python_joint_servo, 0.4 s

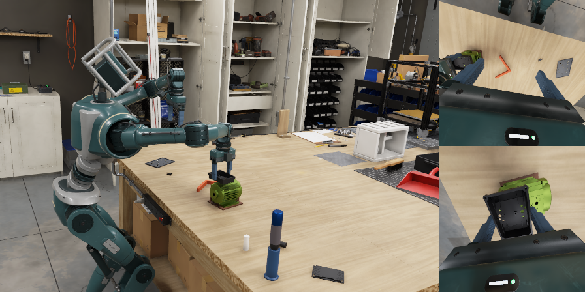R joints 107 52 -111 98 -81 81 -57, 479 -268 142, 0 0 -100, 98 19 0, 71. L joints 109 5 -71 90 -70 109 -88, 349 -46 346, 0 0 -100, 0 100 0, 110. Torso joints 327. Base. Camera -435 -1807 795, 48 83 -28, 87 -49 6
right.servo_j([1.859, 0.900, -1.934, 1.711, -1.412, 1.413, -0.999])
right.gripper.move(0.071)
left.servo_j([1.899, 0.080, -1.240, 1.576, -1.222, 1.908, -1.530])
left.gripper.move(0.110)
torso.move(0.327)
base.move(0.000, 0.000, 0.000)

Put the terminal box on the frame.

right.servo_j([1.813, 0.801, -1.940, 1.561, -1.402, 1.375, -1.053])
right.gripper.move(0.062)
left.servo_j([1.897, 0.081, -1.241, 1.579, -1.223, 1.906, -1.529])
torso.move(0.328)
